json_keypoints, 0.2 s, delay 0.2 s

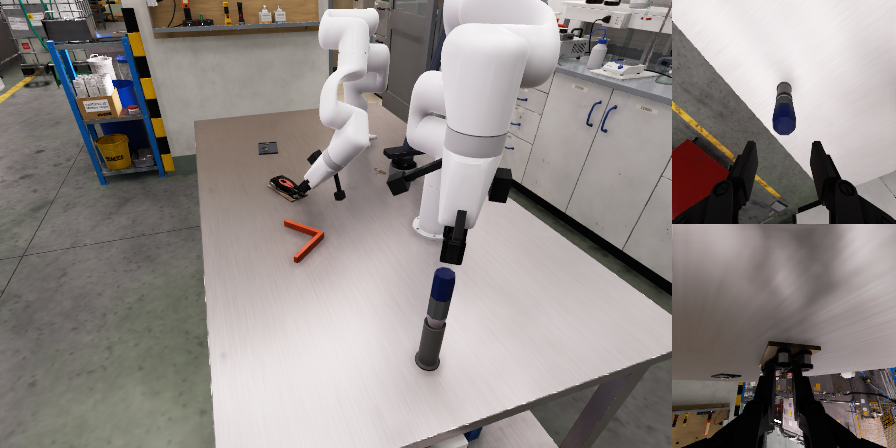R 367 54 55, 41 -53 -74, 79 62 0, 17. L 303 728 296, 0 0 -100, -58 -82 0, 54. Camera 621 1123 645, -26 -79 -56, -95 31 0
{"right": {"points": [318.2, 117.8, 144.6, 352.8, 43.0, 55.4, 381.9, 65.7, 55.3]}, "left": {"points": [303.1, 727.5, 415.8, 281.6, 697.4, 295.7, 324.2, 758.0, 295.8]}}

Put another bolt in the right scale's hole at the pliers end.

{"right": {"points": [308.3, 128.0, 173.8, 341.4, 52.0, 84.6, 373.6, 77.2, 84.5]}, "left": {"points": [303.0, 727.5, 415.8, 281.5, 697.5, 295.8, 324.1, 758.0, 295.8]}}
